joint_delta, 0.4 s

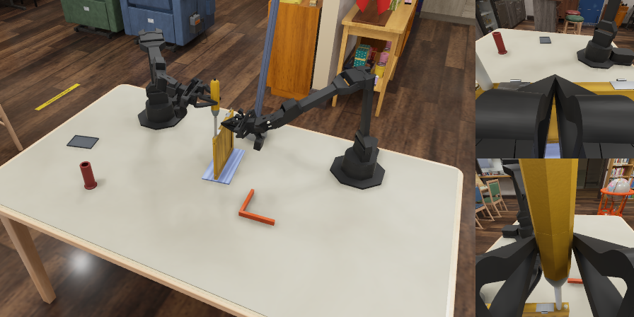R joints 40 8 88 79 58 90, 335 -18 1109, -15 97 -20, 99 15 2, 32. L joints 56 7 112 105 30 63, 270 -21 973, 6 -95 -31, -100 -6 0, 0. Camera 1441 582 1843, -71 -33 -62, -43 90 0

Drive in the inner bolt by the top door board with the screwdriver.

R501500461477505556496
